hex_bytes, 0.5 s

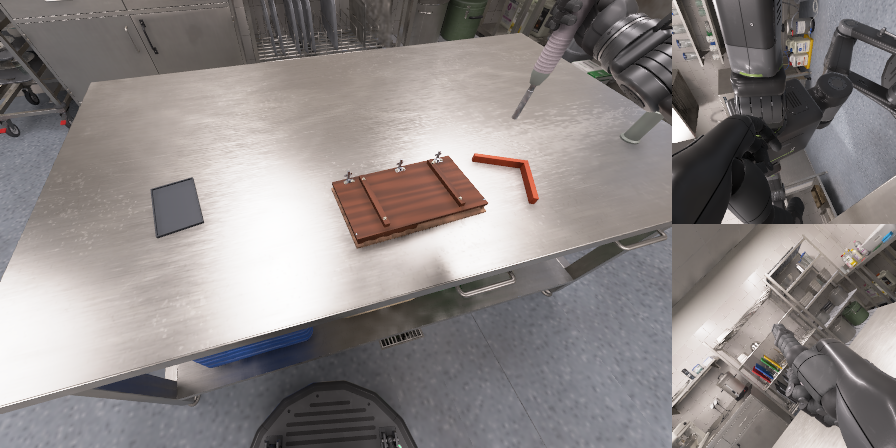R 324 128 553, -81 -5 59, 59 -15 80, 0, tips 65 95 80, 22 34 65, 5 31 59, -11 28 54, -27 36 69. L -308 199 51, 78 57 26, -32 0 95, 39, tips 15 -10 116, 15 -84 116, 6 -43 74, -10 -41 66, -22 -39 59. Base. Camera 490, 1 81 58, 100 -1 0

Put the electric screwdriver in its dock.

8087F5806800800800FFF8008008008008008008008008008008008008008008008097FE7F78008008009778008008008008008008008008008008008008008008008A152F800
